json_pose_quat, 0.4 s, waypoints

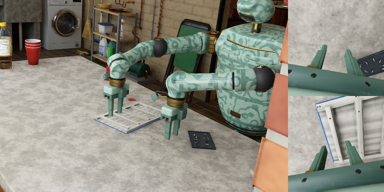R 686 -236 822, 0 0 -100, -97 -23 0, 44. L 619 51 824, 0 0 -100, -97 -23 0, 44. Base. Camera 1509 930 1415, -60 -72 -34, -78 62 9
{"right": {"position": [0.686, -0.236, 0.822], "rotation": [0.002, 0.784, -0.621, 0.000], "gripper": 0.044}, "left": {"position": [0.619, 0.051, 0.824], "rotation": [0.001, -0.783, 0.622, -0.001], "gripper": 0.044}, "base": [0.000, 0.000, 0.000]}

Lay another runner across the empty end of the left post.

{"right": {"position": [0.686, -0.236, 0.825], "rotation": [0.002, 0.784, -0.621, -0.001]}, "left": {"position": [0.619, 0.050, 0.824]}}
